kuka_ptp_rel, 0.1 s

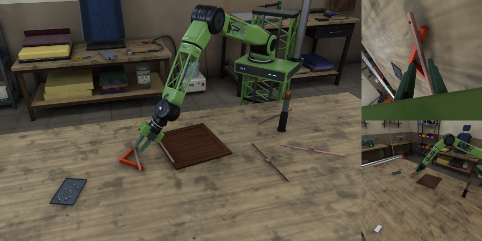R joints 2 64 81 -87 22 25, 1124 -135 40, 50 -39 -77, -62 46 -64, 28. Torso joints 700. Base. Camera 1937 726 874, -70 -52 -50, -59 81 -1

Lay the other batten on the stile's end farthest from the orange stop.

PTP_REL {A1 0.36, A2 -0.10, A3 -0.88, A4 8.51, A5 -0.15, A6 -8.67}
